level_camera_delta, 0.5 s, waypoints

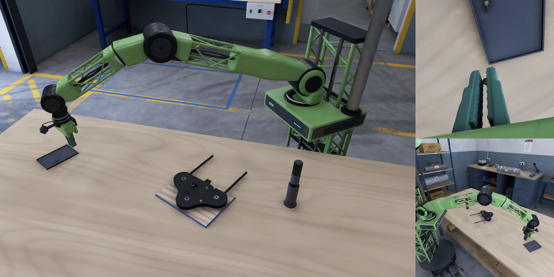R -581 869 1147, 6 100 6, -74 0 67, 8. Base. Camera 923, 0 59 81, 100 0 0

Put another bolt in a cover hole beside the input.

R645498423479441511492 B500500500
